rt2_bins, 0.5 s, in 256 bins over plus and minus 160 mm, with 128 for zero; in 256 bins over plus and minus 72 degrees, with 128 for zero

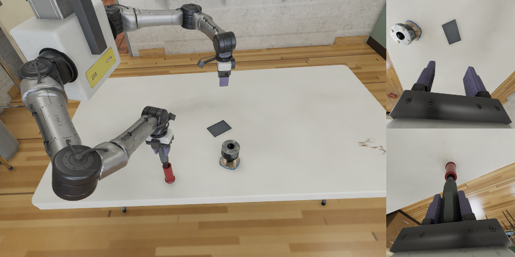R 372 -192 220, 0 -2 -100, 100 -3 0, 32. L 559 168 328, 0 0 -100, -24 97 0, 60. Base. Camera 669 -725 940, -20 67 -72, 97 23 -6

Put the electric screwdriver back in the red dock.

0 128 128 106 128 128 128 228 128 128 128 128 128 128 93 128 128 128
